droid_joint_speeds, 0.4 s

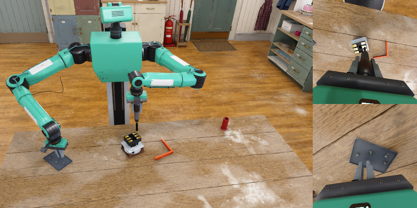R joints 64 58 -87 96 -101 72 55, 556 -359 46, -4 7 -100, -29 -95 -5, 10. L joints 87 32 -79 113 -89 100 -99, 502 88 297, -1 1 -100, 0 100 1, 34. Torso joints 664. Base. Camera 1636 -33 1166, -80 16 -58, 16 99 5

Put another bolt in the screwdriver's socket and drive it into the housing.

[-0.03, 0.03, -0.02, -0.02, -0.15, -0.02, 0.28, 0.91, 0.00, 0.00, 0.00, 0.00, 0.00, 0.00, 0.00, 0.77, 0.000, 0.000, 0.000, 0.000]
